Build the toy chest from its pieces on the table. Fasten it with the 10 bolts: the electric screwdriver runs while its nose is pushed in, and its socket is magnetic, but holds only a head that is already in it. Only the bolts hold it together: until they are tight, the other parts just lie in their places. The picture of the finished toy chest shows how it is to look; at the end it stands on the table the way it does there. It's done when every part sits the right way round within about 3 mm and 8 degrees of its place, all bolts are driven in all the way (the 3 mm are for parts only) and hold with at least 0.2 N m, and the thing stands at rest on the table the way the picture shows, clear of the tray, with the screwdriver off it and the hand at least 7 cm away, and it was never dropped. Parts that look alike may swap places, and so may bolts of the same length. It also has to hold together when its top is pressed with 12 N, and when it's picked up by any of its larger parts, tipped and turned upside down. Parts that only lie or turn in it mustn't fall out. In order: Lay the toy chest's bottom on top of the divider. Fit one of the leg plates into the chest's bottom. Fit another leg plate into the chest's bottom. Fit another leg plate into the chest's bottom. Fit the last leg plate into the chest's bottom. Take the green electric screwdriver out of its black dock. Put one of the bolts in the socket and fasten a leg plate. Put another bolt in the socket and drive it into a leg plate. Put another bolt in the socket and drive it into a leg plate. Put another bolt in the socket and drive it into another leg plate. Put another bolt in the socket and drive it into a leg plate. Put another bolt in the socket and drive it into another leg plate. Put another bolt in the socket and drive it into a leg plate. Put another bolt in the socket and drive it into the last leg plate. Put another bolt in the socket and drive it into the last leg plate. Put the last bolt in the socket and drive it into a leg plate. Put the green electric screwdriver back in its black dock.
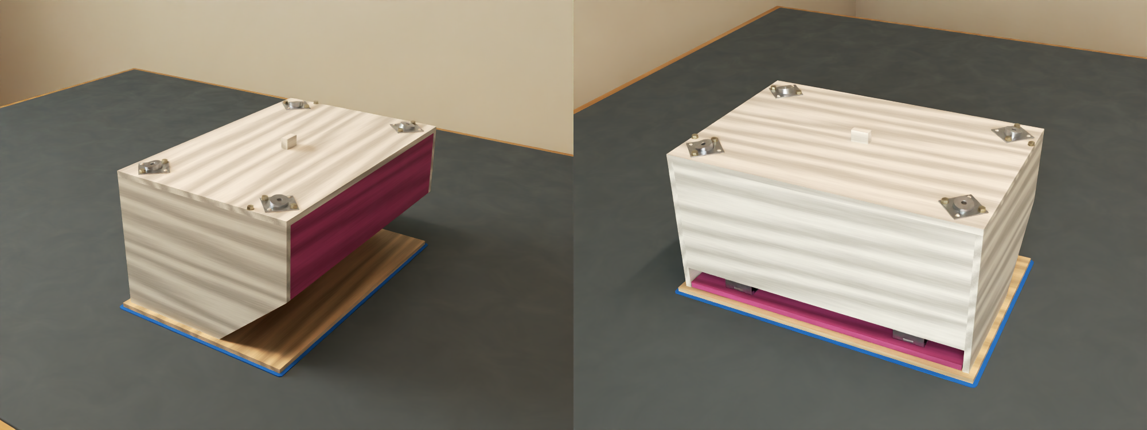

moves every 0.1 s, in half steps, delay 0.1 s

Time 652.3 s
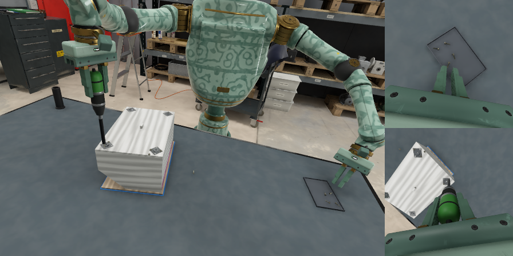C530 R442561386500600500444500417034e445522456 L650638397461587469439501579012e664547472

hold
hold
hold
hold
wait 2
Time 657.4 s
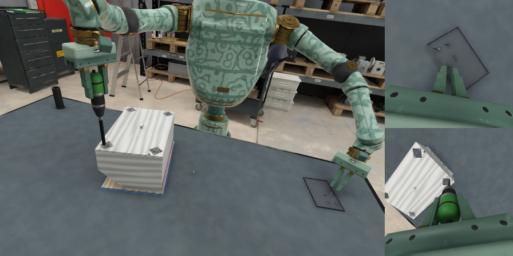C530 R442562386500600501444500417034e445522456 L647639395461587469439501579012e662550471

L484506488
R501500502 L487508491
L492510494
R501498502 L497512497
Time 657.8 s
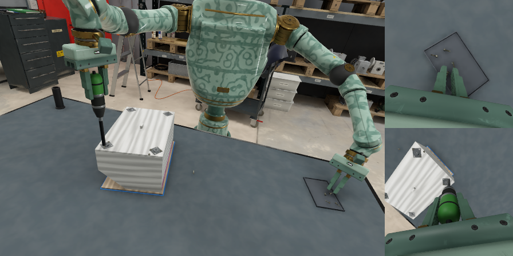C530 R442563386500600500444500417034e445522456 L645641393462587469439501579012e659551468

R501498502 L498512499
L500510500
L500506500
L501502502
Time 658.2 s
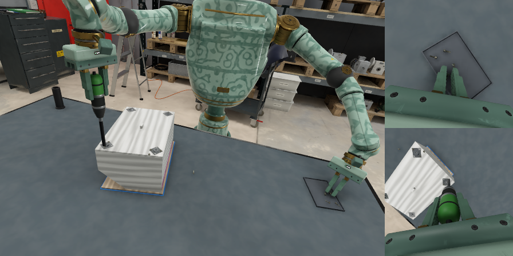C530 R442563386500600500444500417034e445523456 L644643392461587469439501579012e657553468

hold
hold
hold
R500498500 L501500502500500500496
R500504500
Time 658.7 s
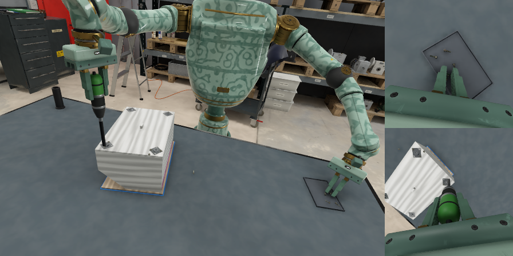C530 R442563386500600500444500417034e445523456 L644643392462587469439501579006e657553468

R501508502
R501508502 L501500502502500499497
R500508500
R498512501 L500500500500500500500
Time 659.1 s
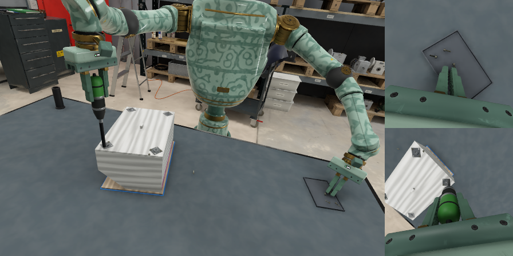C530 R442565386500600500444500417034e445523456 L644643392462587470439500579006e657553467

R498512501
L498498501
R500508500 L497496503
L492496507
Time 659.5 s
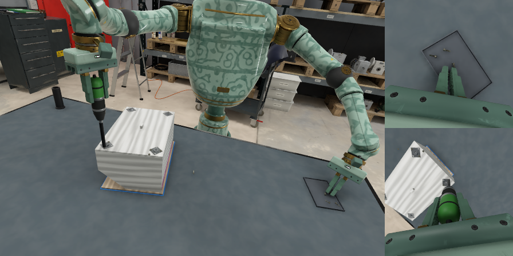C530 R442565386500600500444500417034e445524456 L644643393462587469439501579006e657553468

L490498507
L491500505
hold
L498502501
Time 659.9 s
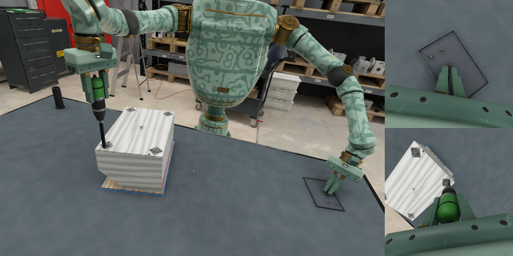C530 R442565386500600500444500417034e445524456 L642643394462587469439501579006e659552469

L498500501500500500506
hold
hold
hold
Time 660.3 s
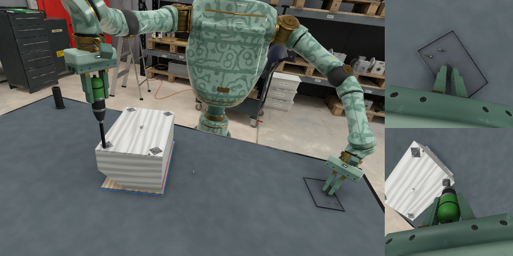C530 R442565386500600500444500417034e445524456 L642643394462587469438501579012e659552469

hold
hold
L500500500
hold
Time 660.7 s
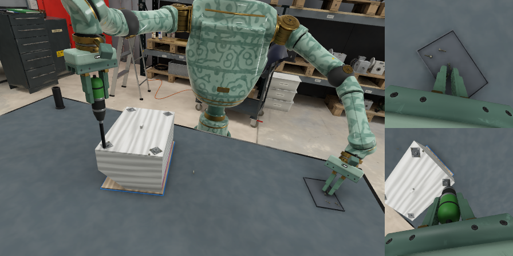C530 R442565386500600500444500417034e445524456 L642643394462587469439501579012e659552469

hold
hold
hold
hold
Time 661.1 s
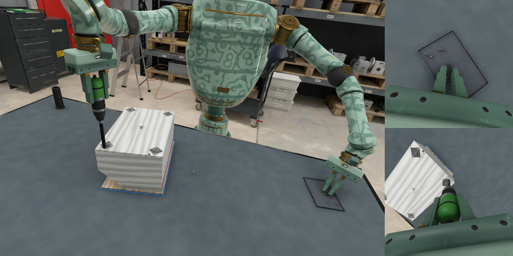C530 R442565386500600500444500417034e445524456 L642643394462587469439501579012e659552469

hold
hold
hold
hold
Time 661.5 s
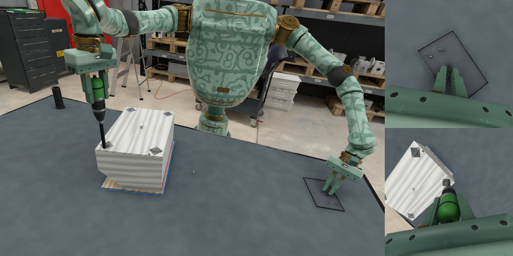C530 R442565386500600500444500417034e445524456 L642643394462587469439501579012e659552469

hold
hold
hold
hold
